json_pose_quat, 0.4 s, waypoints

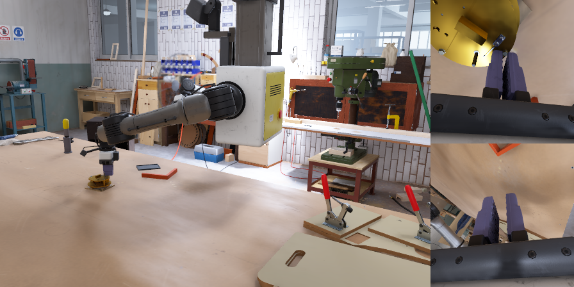R 489 -324 265, -7 60 -80, -34 -77 -54, 14. L 629 81 58, 0 0 -100, 46 -89 0, 5. Base. Camera -440 1363 557, 39 -90 -22, -92 -40 1
{"right": {"position": [0.489, -0.324, 0.265], "rotation": [0.303, -0.936, 0.155, 0.089], "gripper": 0.014}, "left": {"position": [0.629, 0.081, 0.058], "rotation": [0.001, -0.971, -0.237, 0.000], "gripper": 0.005}, "base": [0.000, 0.000, 0.000]}

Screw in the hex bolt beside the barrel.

{"right": {"position": [0.489, -0.324, 0.266], "rotation": [0.301, -0.937, 0.154, 0.088]}, "left": {"position": [0.630, 0.092, 0.059], "rotation": [0.001, -0.990, 0.139, -0.001], "gripper": 0.006}}
